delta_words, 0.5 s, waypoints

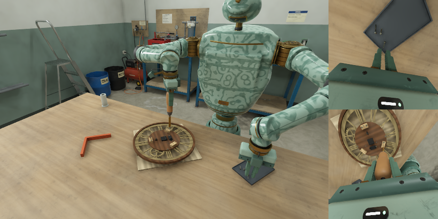R 23 366 740, 0 100 1, -14 -1 99, 34. L 323 537 457, 0 100 0, 91 1 -42, 12. Base. Camera 578, -1 49 87, 100 1 0

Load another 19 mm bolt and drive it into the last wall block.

R down 8 close 10 L right 0 B500500500
